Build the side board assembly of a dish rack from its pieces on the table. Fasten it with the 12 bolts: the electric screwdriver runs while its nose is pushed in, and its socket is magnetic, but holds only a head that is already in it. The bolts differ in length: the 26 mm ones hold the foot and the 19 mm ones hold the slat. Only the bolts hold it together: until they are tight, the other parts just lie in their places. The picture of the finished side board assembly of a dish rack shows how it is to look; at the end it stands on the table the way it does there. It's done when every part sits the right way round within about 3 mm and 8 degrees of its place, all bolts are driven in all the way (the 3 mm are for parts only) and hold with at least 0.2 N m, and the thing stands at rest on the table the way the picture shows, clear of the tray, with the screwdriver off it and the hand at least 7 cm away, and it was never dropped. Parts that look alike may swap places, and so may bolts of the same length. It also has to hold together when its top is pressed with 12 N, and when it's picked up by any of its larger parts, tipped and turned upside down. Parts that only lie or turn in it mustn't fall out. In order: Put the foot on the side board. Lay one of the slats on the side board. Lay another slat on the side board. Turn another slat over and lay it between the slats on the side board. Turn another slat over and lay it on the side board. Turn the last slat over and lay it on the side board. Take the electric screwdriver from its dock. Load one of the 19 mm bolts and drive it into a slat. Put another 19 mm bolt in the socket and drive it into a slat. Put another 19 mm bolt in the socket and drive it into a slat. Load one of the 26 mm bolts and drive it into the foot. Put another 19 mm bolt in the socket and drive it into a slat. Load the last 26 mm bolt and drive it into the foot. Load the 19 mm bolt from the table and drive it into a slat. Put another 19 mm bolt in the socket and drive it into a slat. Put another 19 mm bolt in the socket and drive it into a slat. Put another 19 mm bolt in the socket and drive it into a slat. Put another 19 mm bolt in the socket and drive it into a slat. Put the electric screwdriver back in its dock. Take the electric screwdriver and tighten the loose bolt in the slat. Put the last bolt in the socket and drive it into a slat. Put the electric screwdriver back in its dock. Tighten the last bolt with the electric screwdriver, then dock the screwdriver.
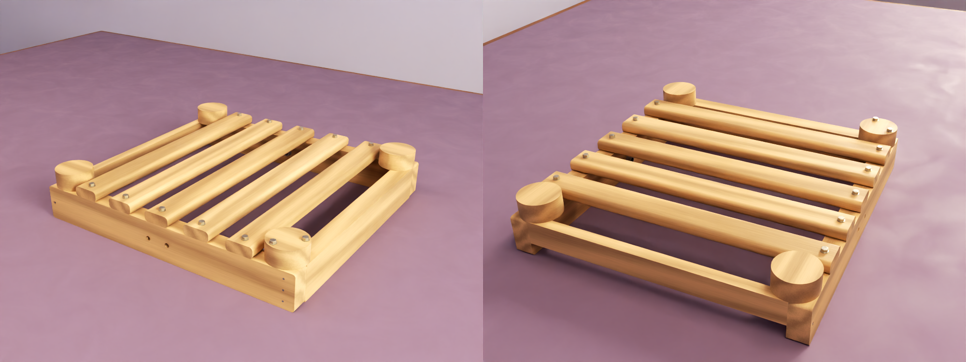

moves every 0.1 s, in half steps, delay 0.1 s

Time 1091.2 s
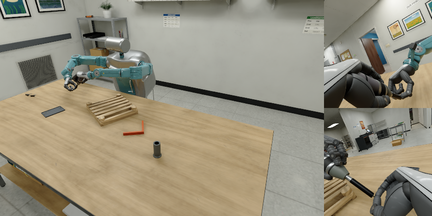C530 R318665624578554468458507410000t517540606i519553608m506545563e288633734 L335643615447578534584554509025t518472623i524433625m506432624e452620586

L504496498472534517500
L507492497
L508490495
R499500502 L509488494
L512486493
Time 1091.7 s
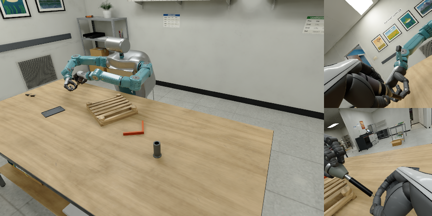C530 R319665624578554468458507410000t518540606i519553608m506545563e288633734 L336642614445578531577561482025t519472623i524433625m506432624e450636585

L514484490
Ri501496498 L514480490
Ri501497499 L512478489
L507482493
Rt500504498
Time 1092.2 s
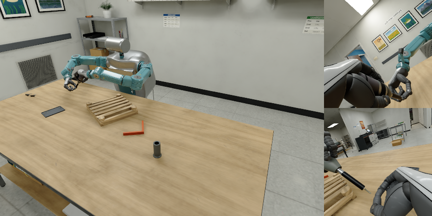C530 R318665624578554468458508410000t518541606i520551607m506545563e288633734 L339638611445578531577561482025t518472623i524433625m506432624e452635584

Ri500497498 L500498500
hold
hold
hold
hold
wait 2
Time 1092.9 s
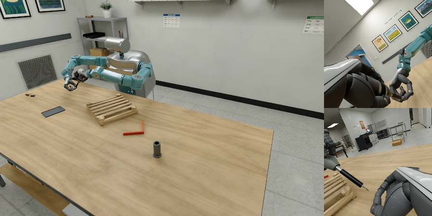C530 R318665624578554468458508410000t517541606i519551607m506545563e288633734 L339637611445578531577561482025t518472623i524433625m506432624e452635584

hold
hold
hold
hold
hold
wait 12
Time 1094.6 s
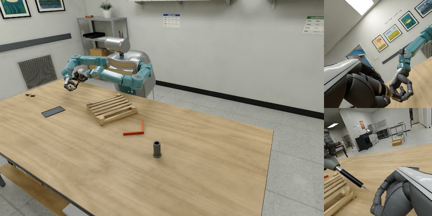C530 R318665624578554468458508410000t517541606i519551607m506545563e288633734 L339638611445578531577561482025t518472623i524433625m506432624e452635584

hold
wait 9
L503496499
R496500502 L504494498
R488498504502500501500t501503498i501497499 L510490495
R477496502505500503500t501504498 L522486493499500497500
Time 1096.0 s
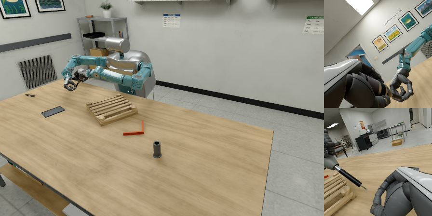C530 R318665625578554468458508410000t517541606i519551607m506545563e288633734 L340637610445578531577561482025t518472623i524433625m506432624e453635584

R467496495506502509500 L534484491496500495500
R454502482512502518500t500502499i500500499m500499504 L546482487495500492500
R443508467520504525500t500498500i499503500m500500507 L558482485493500488500e545474496
R439518451526506534500t500496500i499506501m500499510 L573482481491500485500
R437528442531508540500e499460411 L584484481490500482500
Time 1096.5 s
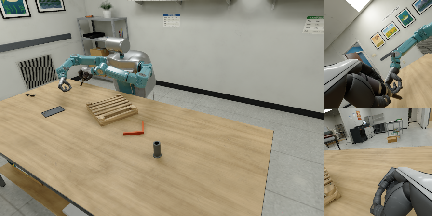C530 R306666620569568474455512412000t518540606i519553607m507544568e287630729 L352633607451583528581555480025t518472623i524433625m506432624e460631583

R436534437534510544500m500500502 L591488481490500482500e569472504
R438538438531510544500m500500502 L594492480490500479500
R447544446526510541500 L594492480488500478500
R455548456522508536500 L595494479488500478500
R469548470516506527500 L597498480488500478500
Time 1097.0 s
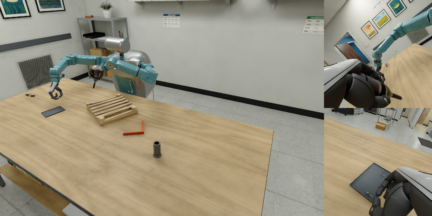C530 R289677606538592492443517420000t518537606i519557608m507543574e289622704 L377631601466592519589537476025t519472623i524433625m506432624e478625584

R483542482508504517500 L597502480488500478500e562484519
R491532492 L597502480488500478500
R498520496501502503500 L595502479488500478500
L595506479488500478500
L594508478488500478500
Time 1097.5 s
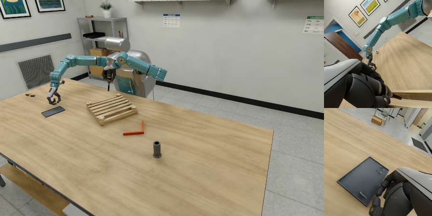C530 R285686602528596496439515422000t518537606i519557608m507543574e292623695 L403633595485598508595517473025t519472623i524433625m506432624e494622589

L592512479488500478500
L589516481490500479500e547500526
L579522482490500482500
L569526483491500485500
L555528486493500486500
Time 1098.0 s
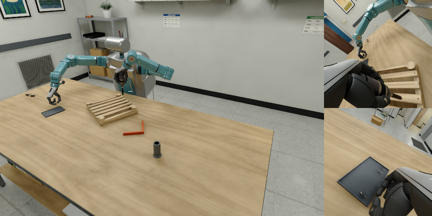C530 R285686602528596496439515422000t518537606i519557608m507543574e292623695 L427637590502600498596498473025t519472623i524433625m506432624e507623596

L540524490495500490500
L525522495497500493500
L514520497498500496500
L503516499
L500512500
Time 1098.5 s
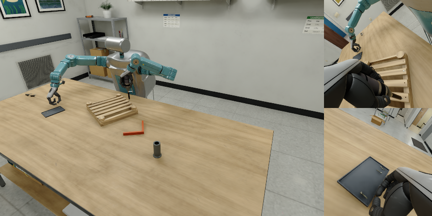C530 R285686602528596496439515422000t518537606i519557608m507543574e292623695 L435644588508599494596490473025t519472623i524433625m506432624e513626600

hold
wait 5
L499498502
hold
hold
hold
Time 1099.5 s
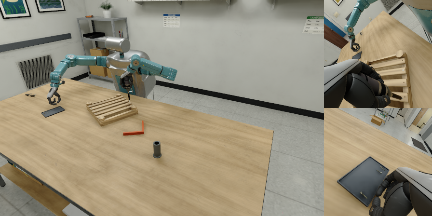C530 R285686602528596496439515422000t518537606i519557608m507543574e292623695 L435645588508599494596490473025t519472623i524433625m506432624e513626600

hold
hold
hold
hold
hold
Li497516495
hold
Lt501469488
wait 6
Lm500515493
hold
hold
Li498517494
hold
hold
hold
hold
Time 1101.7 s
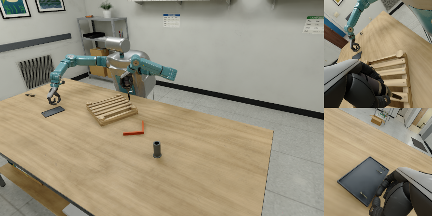C530 R285686602528596496439515422000t518537606i519557608m507543574e292623695 L435645588508599494596490473025t519472624i524433625m506432624e513626600

hold
L499500504
L498506511
L498508513
L499508509
L499506502
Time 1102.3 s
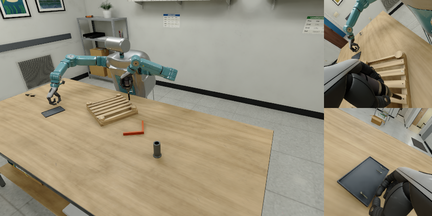C530 R285686602528596496439515422000t518537606i519557608m507543574e292623695 L434647590508599494596490473025t519472624i524433625m506432624e514627600

L498504499
L498504499
L499504502
hold
L500502500
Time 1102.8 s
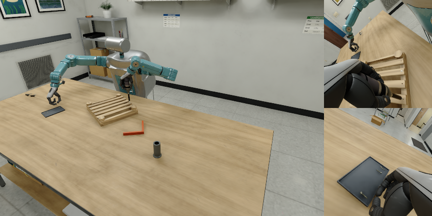C530 R285686602528596496439515422000t518537606i519557608m507543574e292623695 L434648590508599494596490473025t518473624i524433625m506432624e514627601

L500504500
hold
Lt501469487
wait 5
L500502500
L502496501501498498500
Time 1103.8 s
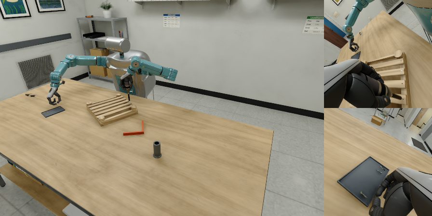C530 R285686602528596496439515422000t518537606i519557608m507543574e292623695 L434648590508599494596490473025t518473623i524433625m506432624e514627601

L504492501500496500500
L502492501500496500500
hold
hold
L500500500
